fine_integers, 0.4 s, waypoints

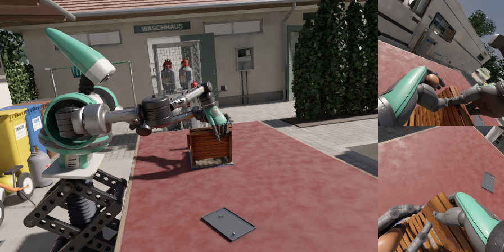R 635 -6 165, 5 46 -89, 36 -83 -41, 0, tips 29 48 123, 19 70 123, 4 52 127, -12 54 121, -28 102 103. L 671 32 195, -5 -97 -25, -100 5 -2, 29, tips 14 -19 125, 21 -62 126, 4 -63 125, -13 -63 121, -28 -66 109. Base. Camera 359 -1144 481, 12 97 -22, 99 -14 -9
63489,-649,16534,-26295,-4808,-1821,0,2942,4820,12307,1868,7050,12264,384,5171,12682,-1208,5391,12063,-2816,10249,10315,67094,3217,19522,13357,-14354,10638,2860,1352,-1897,12483,2072,-6246,12561,392,-6268,12509,-1276,-6282,12135,-2751,-6566,10941,0,0,0

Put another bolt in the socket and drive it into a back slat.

63454,-377,16611,-26339,-4961,-1856,0,2299,8800,9804,2049,5546,12037,559,3395,11777,-1207,5276,12016,-2809,10299,10314,66637,3456,19256,12895,-14623,10011,1360,1499,-3205,12444,2076,-6233,12489,393,-6274,12514,-1274,-6326,12115,-2772,-6472,10934,-1,24,0
